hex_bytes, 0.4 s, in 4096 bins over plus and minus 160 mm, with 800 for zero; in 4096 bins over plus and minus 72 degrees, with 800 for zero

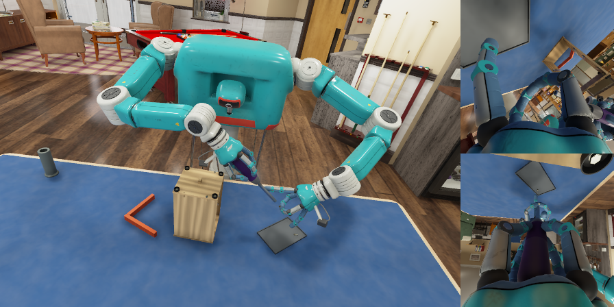R 104 457 595, 71 70 -8, 53 -45 72, 25, tips 0 -20 123, 18 0 123, 0 19 122, -19 0 123. L 226 584 586, -73 68 6, -21 -13 -97, 0, tips 0 5 111, 76 0 122, 0 -5 111, -84 0 118. Base. Camera 695, 6 55 83, 99 -11 0

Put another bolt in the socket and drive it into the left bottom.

800800800800800800EB78008008008008008008008008008008008007EF80180A800800800FFF8008008007F2800804800800800800800800800800800
